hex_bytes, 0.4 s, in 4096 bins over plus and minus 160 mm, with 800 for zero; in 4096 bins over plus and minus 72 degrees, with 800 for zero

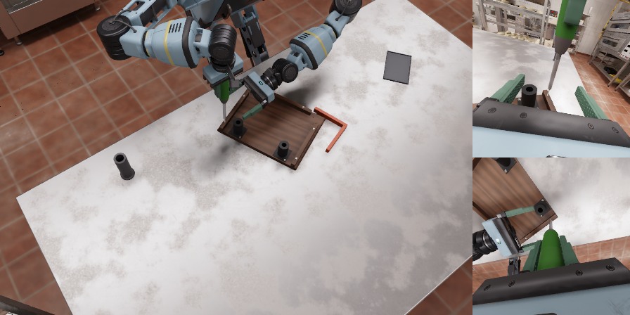R -32 985 781, -1 100 3, -81 1 -58, 33. L 8 1094 804, -80 18 -57, -58 0 81, 100. Base. Camera 1961, 1 88 48, 100 -1 0

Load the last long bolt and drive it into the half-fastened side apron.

7F3818808800800800FFF800800800800800800169800800800
